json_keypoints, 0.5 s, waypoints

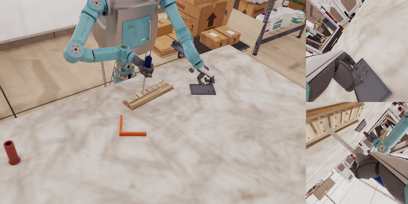R 508 -150 173, 94 -34 -2, 33 94 -12, 0, tips 37 63 103, 19 34 73, 5 33 72. L 615 182 43, 0 0 -100, -60 -80 0, 0, tips 18 -36 106, 18 -58 108, 6 -44 74. Base. Camera 1548 -922 1060, -61 47 -64, 57 82 6
{"right": {"points": [395.1, -109.8, 175.8, 504.6, -159.7, 174.1, 511.3, -141.0, 171.7], "thumb": [36.8, 63.0, 102.8], "index": [19.5, 34.0, 72.8], "middle": [5.0, 32.8, 71.9]}, "left": {"points": [615.7, 182.1, 162.9, 609.3, 174.0, 42.9, 621.6, 190.3, 42.9], "thumb": [17.9, -35.6, 106.0], "index": [18.3, -58.3, 108.0], "middle": [6.5, -43.7, 74.3]}, "base": [0.0, 0.0, 0.000]}

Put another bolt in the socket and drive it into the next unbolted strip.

{"right": {"points": [390.6, -126.8, 178.2, 500.3, -176.3, 174.9, 507.0, -157.5, 174.9], "thumb": [34.5, 65.6, 102.0], "index": [22.1, 46.2, 55.4], "middle": [5.4, 44.0, 56.1]}, "left": {"points": [615.2, 182.5, 162.7, 609.0, 174.6, 42.7, 621.0, 190.5, 42.7], "index": [18.3, -58.2, 108.0], "middle": [6.4, -43.9, 74.4]}, "base": [0.0, -0.1, 0.000]}
